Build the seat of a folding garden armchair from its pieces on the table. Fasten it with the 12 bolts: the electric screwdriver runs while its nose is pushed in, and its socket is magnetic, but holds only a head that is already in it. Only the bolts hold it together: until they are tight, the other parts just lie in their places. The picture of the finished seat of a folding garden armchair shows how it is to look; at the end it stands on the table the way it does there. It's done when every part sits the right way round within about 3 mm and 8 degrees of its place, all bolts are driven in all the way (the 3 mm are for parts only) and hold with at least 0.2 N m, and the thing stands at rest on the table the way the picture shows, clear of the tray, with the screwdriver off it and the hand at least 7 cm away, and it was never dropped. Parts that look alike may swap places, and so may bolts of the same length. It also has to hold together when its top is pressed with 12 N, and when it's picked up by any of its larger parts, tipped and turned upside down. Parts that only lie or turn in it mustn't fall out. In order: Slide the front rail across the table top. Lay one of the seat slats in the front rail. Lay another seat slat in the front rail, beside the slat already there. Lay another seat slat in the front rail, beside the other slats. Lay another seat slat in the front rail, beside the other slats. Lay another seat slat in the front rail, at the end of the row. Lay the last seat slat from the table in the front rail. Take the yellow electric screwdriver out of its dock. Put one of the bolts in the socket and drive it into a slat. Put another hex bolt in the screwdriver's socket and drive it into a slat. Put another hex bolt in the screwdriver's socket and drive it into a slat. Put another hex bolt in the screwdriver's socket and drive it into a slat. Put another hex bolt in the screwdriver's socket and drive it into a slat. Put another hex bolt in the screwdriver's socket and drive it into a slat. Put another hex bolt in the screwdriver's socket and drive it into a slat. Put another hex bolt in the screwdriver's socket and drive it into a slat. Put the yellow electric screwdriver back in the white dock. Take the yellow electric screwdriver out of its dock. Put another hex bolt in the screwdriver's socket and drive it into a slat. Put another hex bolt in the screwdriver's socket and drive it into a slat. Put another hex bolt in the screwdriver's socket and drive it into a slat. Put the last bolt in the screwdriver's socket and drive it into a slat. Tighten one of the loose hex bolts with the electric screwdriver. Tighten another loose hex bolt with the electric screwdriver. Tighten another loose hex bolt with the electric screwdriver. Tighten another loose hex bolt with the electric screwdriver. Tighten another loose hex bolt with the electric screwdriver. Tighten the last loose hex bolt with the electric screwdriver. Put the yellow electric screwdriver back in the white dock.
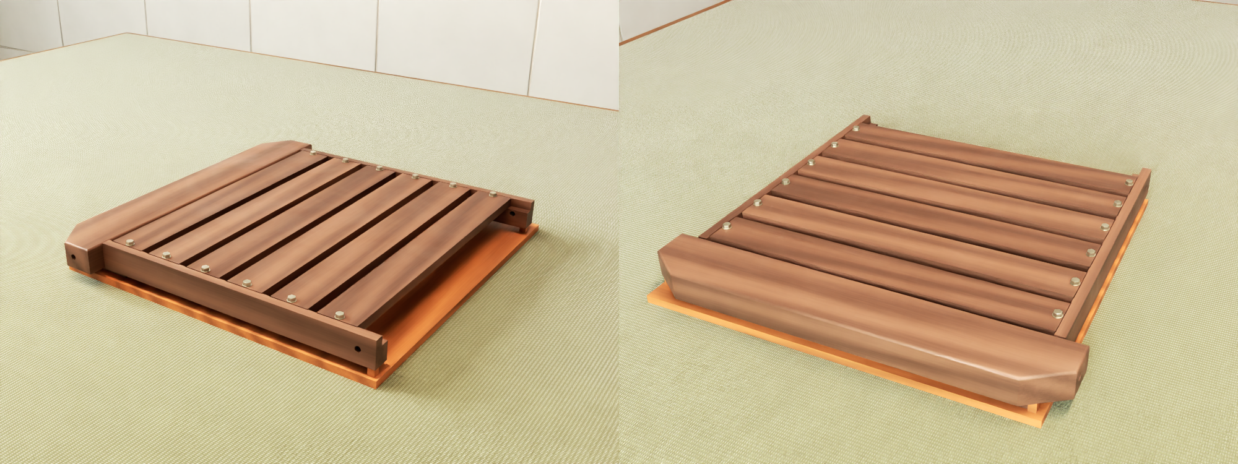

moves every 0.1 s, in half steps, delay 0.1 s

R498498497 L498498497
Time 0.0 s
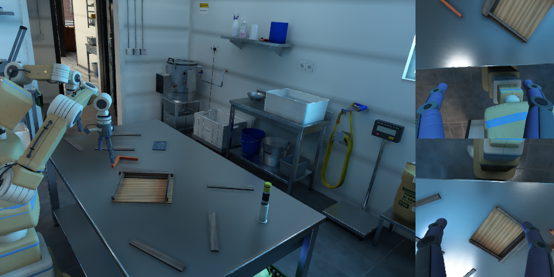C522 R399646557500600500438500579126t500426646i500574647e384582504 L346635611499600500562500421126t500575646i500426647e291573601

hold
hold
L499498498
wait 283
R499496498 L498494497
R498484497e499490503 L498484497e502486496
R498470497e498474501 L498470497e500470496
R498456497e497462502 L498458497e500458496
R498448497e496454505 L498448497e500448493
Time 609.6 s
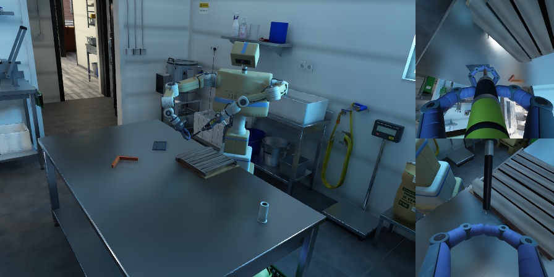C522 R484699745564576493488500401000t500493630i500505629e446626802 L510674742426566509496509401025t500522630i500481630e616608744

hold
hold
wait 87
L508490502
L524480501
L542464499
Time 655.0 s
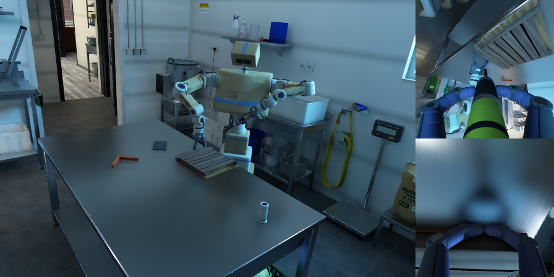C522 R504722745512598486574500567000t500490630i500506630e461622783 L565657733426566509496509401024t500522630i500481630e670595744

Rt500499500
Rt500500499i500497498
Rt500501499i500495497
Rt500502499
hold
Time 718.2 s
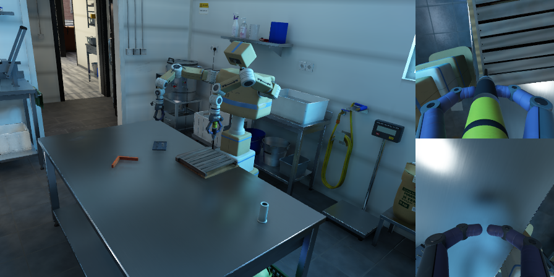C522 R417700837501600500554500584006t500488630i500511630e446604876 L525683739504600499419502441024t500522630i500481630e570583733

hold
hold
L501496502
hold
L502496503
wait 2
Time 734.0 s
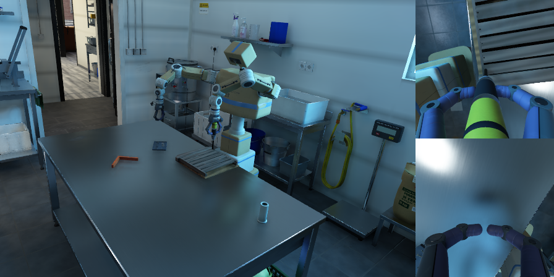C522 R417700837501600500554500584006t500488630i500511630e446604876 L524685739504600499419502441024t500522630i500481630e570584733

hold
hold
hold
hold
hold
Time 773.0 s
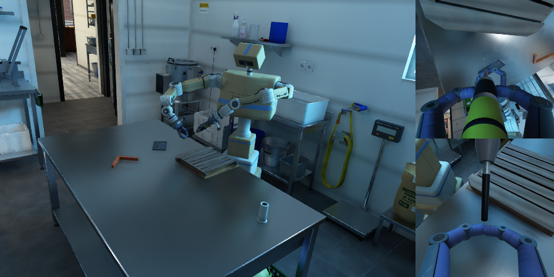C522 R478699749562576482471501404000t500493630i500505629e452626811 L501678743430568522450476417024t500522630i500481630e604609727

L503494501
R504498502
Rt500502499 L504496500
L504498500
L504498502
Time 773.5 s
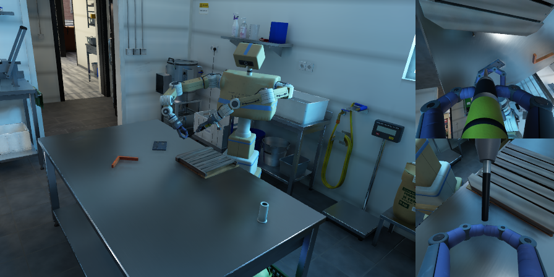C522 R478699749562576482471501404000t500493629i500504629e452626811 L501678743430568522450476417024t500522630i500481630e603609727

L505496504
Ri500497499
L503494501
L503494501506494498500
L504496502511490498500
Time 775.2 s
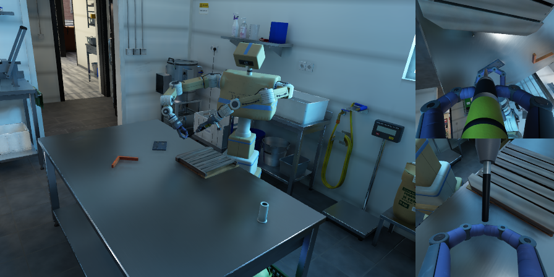C522 R478699750562576482471501404000t500493630i500504629e452625811 L501678743430568521451475417024t500522630i500481630e604609727

L504496502
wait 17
L506494501
L509490499
L513486499
L516484499
L518480498
L517480501e505482497
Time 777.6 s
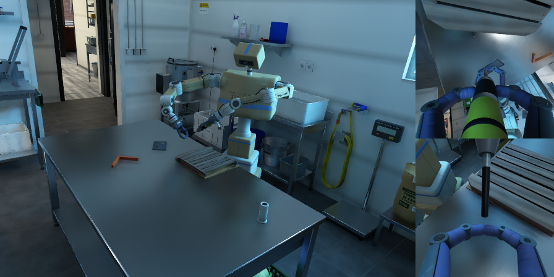C522 R478699750562576482471501404000t500493630i500504629e452625811 L503676743430568521451475417024t500522630i500481630e605608726

Re503502493
hold
hold
hold
hold
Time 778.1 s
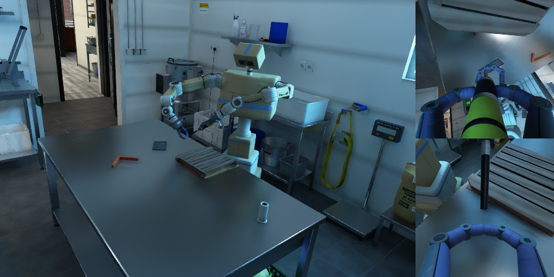C522 R478699749562576482471501404000t500493630i500504629e452625811 L504674742430568521451475417024t500522630i500481630e607606725

hold
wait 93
R499492503499500503500i500497498 L507492500
R488478508502500511500t500500499i500499499 L519482497
R479470511507500522500t500497500i500504501e493464500 L531472492e521474489
R479472511514500541500t500495500i500506501 L541462490
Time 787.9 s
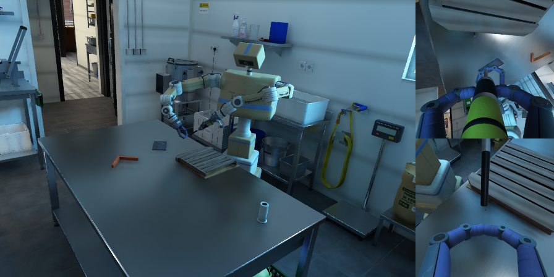C522 R477698750560578482471501404000t500493630i500504629e451624812 L506673742430568521451475417024t500522630i500481630e608605724

R482482509518500558500i500506501e502444477 L544460491
R487490506519500566500e514438458 L538466492
R490494504517500565500e525440442 L526478496
R492494503514500552500e532452439 L513486499
R493496504512500537500
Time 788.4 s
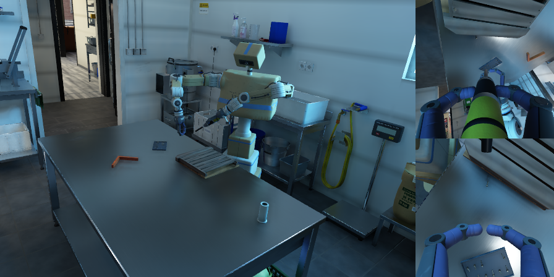C522 R471695752518598495470500404006t500488630i500510630e453610806 L514665740430568521451475417024t500522630i500481630e617598720

R498494501506500520500
hold
hold
L504496502
hold
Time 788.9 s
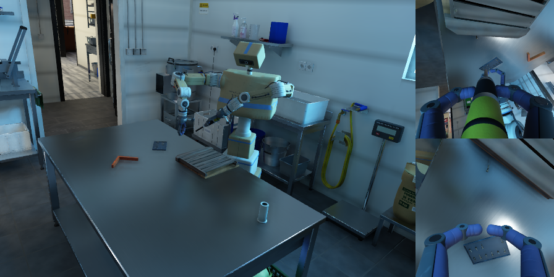C522 R469695752500600500470500405006t500488630i500511630e456606800 L515665740430568521451475417024t500522630i500481630e617597720

hold
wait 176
R507500500500490500500 L518496495
R512502500500472500500e507488488 L540496484
R518504498500458500500 L568496473
R521504496500450500500 L591498468
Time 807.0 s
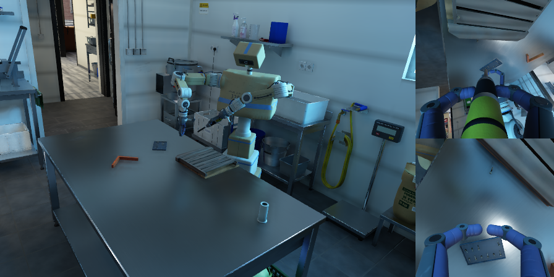C522 R470695752500600501483501402006t500488630i500511630e457605799 L520665737430568521451475417024t500522630i500481630e620597719

R522506498500446500500 L607496463
R521506496500444500500 L610494461e599490484
R520506494500444500500 L607494460
R518506495500444500500 L601498462
R519506497500444500500e514494484 L584498468
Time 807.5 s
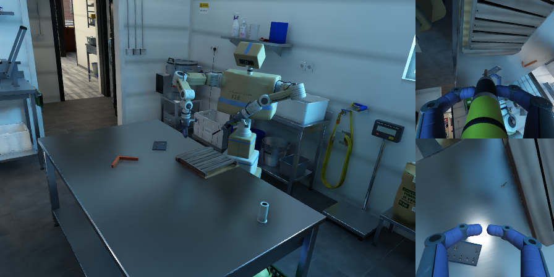C522 R475698750500600501531501405006t500488630i500511630e459604796 L546665727430568521451475416024t500522630i500481630e645595713

R519506497500444500500 L562498477e550498504
R518506498500444500500e512502485 L537498488
R519504493497444499500 L514494496e504492500
R519514497500444500500e511514484
R519504493500446500500
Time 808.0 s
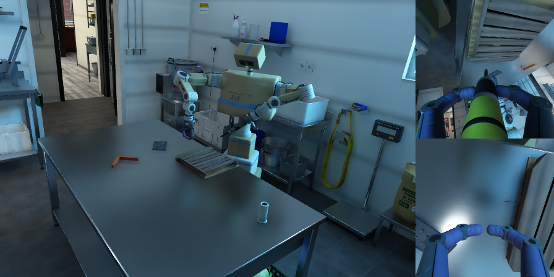C522 R480700748500600500574500432006t500488630i500511630e462604792 L557665722430568521451475417024t500522630i500481630e659595714

R521510499500444500500
R518504495500444500500
R519506497500444500500
R518506495499446498500
R518506495500446500500
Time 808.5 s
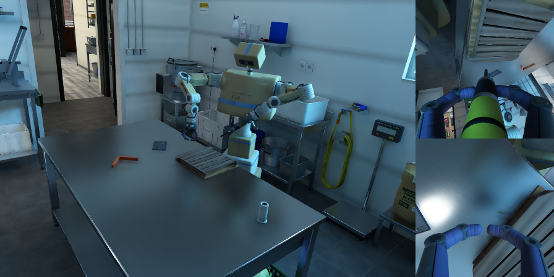C522 R485703747500600500597500477006t500488630i500511630e465604789 L557665722430568521451475417024t500522630i500481630e658595714

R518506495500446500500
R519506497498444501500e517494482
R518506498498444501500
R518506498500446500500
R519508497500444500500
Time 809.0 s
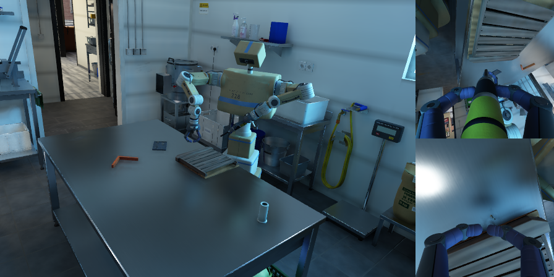C522 R489705745499600500596501526006t500488630i500511630e468603785 L557665723430568522451476417024t500522630i500481630e658594714

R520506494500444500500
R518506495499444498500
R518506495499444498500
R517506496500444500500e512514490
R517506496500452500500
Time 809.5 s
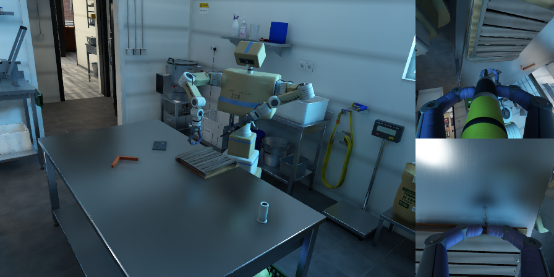C522 R493707744500600500574500567006t500488630i500511630e472603781 L557665722430568521451475417024t500522630i500481630e658594714

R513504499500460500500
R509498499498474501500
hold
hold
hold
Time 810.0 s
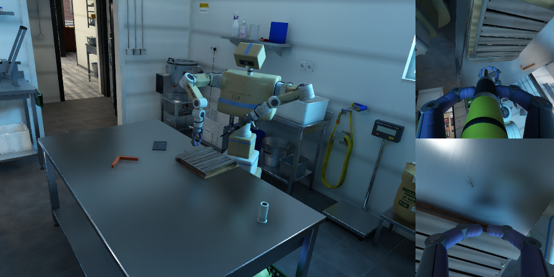C522 R496709743500600500551501586006t500488630i500511630e474605780 L557665722430568521451475417024t500522630i500481630e658595714

R501498502
hold
hold
hold
hold
hold
hold
hold
hold
hold
hold
hold
hold
hold
hold
hold
hold
hold
hold
hold
hold
hold
hold
hold
hold
hold
hold
Li500530478
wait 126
R493492504500492500500
R482480505500482500500
R461484506500464500500e480498517
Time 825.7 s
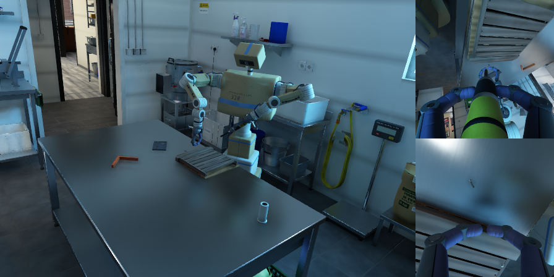C522 R495708743500600500548501587006t500488630i500511630e474604780 L557665722430568522451475417024t500522630i500481630e658595714

R438506511500442500500e470518524
R432528512502434499500e471532521
R442534509500446500500e483534513
R460542509501462502500
R481536503498478501500
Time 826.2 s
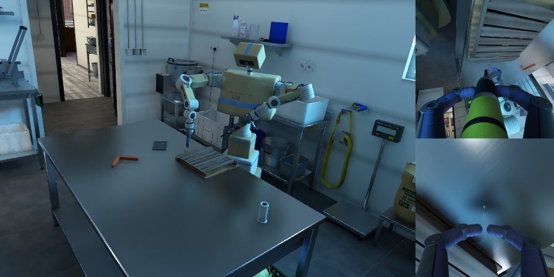C522 R481713745500600500504500600006t500488630i500511630e467608786 L557665722430568521451475417024t500522630i500481630e658595714

R492538503498488501500
R498532501e505534497
R501524502
hold
hold
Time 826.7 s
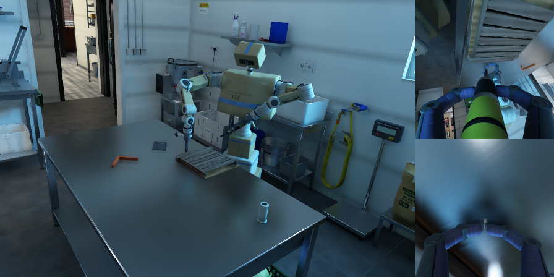C522 R479722745500600500496500600006t500488630i500511630e468616785 L557665722430568521451475417024t500522630i500481630e658595714

R502496503
hold
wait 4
R499498503
R499500503
R500502504
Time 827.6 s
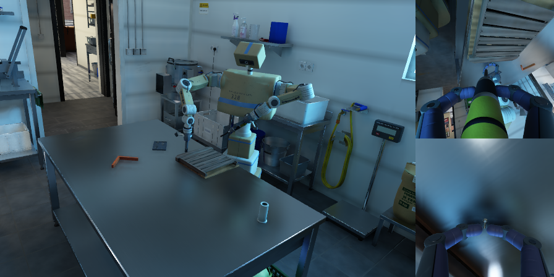C522 R479722745500600500497500600006t500488630i500511630e467616786 L557665722430568521451475417024t500522630i500481630e658595714

R502502503
R501502502
Rt500504500i500497500
Rt500505501i500496501
hold
Rt500504501i500496501
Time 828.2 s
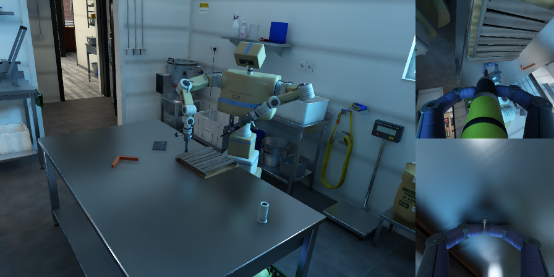C522 R479723745500600500496500600002t500491629i500509630e468616785 L557665722430568521451475417024t500522630i500481630e658595714

Rt500499500i500499500
Rt500501499i500496498
Rt500502498i500495497
hold
hold
